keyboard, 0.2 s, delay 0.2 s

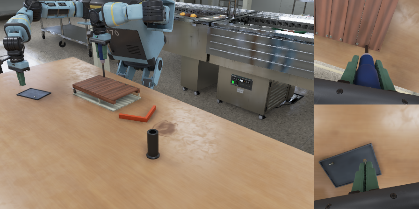R -703 557 1387, 0 100 0, -85 0 52, 2. L -294 441 1481, 1 100 0, -80 0 61, 34. Base. Camera 619, 0 44 90, 100 0 0

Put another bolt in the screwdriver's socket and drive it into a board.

R> d29 w2 k2 q11 l8 L> a10 f2 s11 i5 l5 x14
